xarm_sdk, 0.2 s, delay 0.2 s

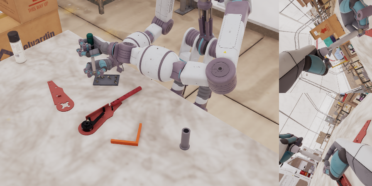R 593 -201 947, 68 72 15, 73 -68 -5, 0, tips 22 49 134, 28 67 136, 9 55 82. L 661 -229 1124, 88 -48 1, 48 87 -9, 0, tips 47 -77 128, 29 -51 80, 8 -50 80. Base. Camera 1337 900 1970, -52 -54 -66, -70 71 -3
right.set_servo_cartesian([593.2, -201.1, 946.6, -18.7, -81.0, -114.3])
right.set_gripper_position(0)
right.move_thumb(22.2, 49.1, 133.7)
right.move_index(27.6, 66.8, 135.6)
right.move_middle(8.8, 54.6, 82.3)
left.set_servo_cartesian([660.7, -228.5, 1123.6, -84.5, 84.7, -113.4])
left.set_gripper_position(0)
left.move_thumb(47.1, -77.0, 128.0)
left.move_index(29.1, -50.9, 80.0)
left.move_middle(7.8, -50.1, 80.1)
base.move(0.0, 0.0, 0.0)

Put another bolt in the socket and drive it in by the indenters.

right.set_servo_cartesian([592.9, -201.1, 946.5, -18.5, -81.0, -114.5])
right.move_thumb(25.4, 65.1, 124.7)
right.move_index(30.6, 51.2, 125.0)
right.move_middle(8.8, 55.6, 81.2)
left.set_servo_cartesian([660.6, -228.4, 1123.9, -88.1, 84.6, -117.0])
left.move_thumb(46.1, -79.5, 125.7)
left.move_index(31.1, -58.9, 74.0)
left.move_middle(8.1, -50.8, 78.8)
base.move(0.0, -0.1, 0.0)
